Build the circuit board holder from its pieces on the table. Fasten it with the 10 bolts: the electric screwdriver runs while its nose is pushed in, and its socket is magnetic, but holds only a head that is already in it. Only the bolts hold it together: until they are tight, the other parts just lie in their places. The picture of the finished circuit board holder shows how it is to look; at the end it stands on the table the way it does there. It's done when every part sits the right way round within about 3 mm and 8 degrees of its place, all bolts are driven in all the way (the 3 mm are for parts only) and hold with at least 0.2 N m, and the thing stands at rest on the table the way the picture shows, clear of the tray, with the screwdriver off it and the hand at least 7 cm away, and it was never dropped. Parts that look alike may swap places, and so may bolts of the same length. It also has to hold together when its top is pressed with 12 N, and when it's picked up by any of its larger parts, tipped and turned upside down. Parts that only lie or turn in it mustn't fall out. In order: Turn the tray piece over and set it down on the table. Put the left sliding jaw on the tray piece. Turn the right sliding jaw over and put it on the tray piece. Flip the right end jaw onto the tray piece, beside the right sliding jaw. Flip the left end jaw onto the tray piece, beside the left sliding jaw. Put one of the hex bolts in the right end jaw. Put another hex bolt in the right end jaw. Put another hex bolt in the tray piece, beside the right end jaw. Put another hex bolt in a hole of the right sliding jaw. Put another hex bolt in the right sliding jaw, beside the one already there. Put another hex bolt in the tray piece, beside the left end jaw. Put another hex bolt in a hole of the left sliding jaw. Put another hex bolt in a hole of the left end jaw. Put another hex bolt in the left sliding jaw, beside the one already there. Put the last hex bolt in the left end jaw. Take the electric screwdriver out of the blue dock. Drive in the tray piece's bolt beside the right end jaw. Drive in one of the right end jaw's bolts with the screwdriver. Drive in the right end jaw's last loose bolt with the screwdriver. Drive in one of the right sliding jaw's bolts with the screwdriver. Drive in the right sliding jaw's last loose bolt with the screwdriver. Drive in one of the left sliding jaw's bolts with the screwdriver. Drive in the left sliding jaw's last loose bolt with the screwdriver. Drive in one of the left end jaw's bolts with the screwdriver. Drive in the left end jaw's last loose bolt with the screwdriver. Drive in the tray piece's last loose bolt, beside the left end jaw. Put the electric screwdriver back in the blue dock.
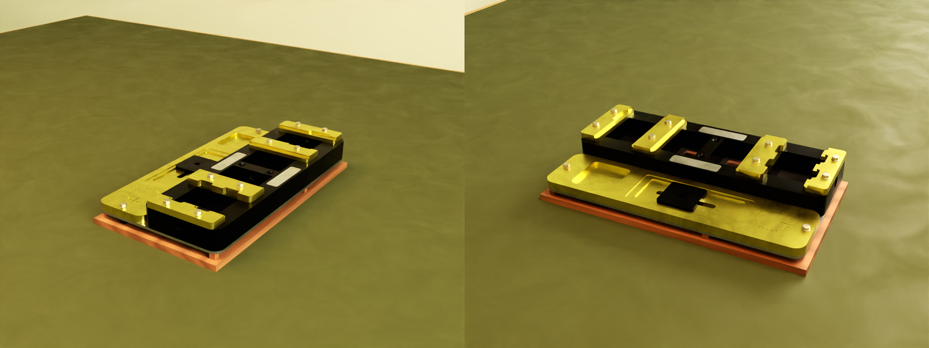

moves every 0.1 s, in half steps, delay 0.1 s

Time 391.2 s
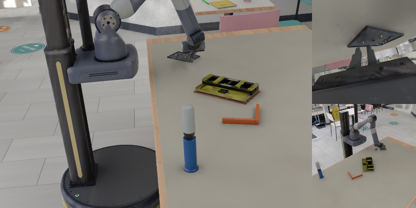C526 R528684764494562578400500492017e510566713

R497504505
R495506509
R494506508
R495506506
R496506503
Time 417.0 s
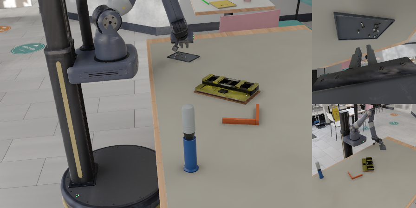C526 R519677771513567573402500518017e499555724

R491532527510500498500
R495524511505500498500
R496516503
R498508499
hold
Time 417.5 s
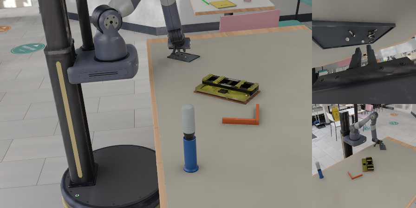C526 R517684777513563577401500517017e503563729

hold
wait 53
R499502502500500500494
R499510506
R496512507
R496508503
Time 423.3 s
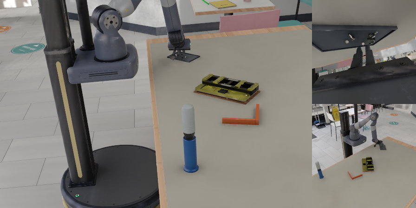C526 R517686778513563577401500517011e504564730

R498506499
R499504497
R499504497
R498504499
hold
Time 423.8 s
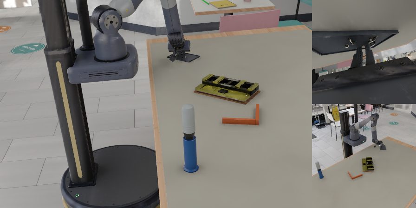C526 R517687778513563577401500517011e505566731

hold
R498500499500500500489
hold
hold
hold
R501500498
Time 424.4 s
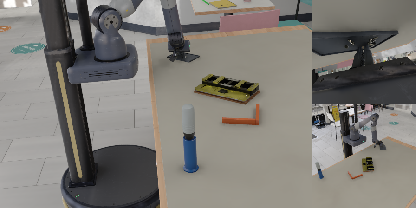C526 R517687778513563577401500517006e505566731

hold
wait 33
R498496499
R499490497501500498500
R502480492
R507468477499498497500
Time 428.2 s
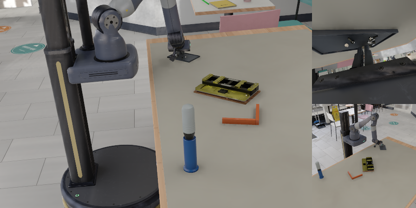C526 R517685778514562577401500517006e504564730

R516462456496496498500
R525466434494492499500
R532472415488490496500
R536476408485488494500
R536480408482488495500
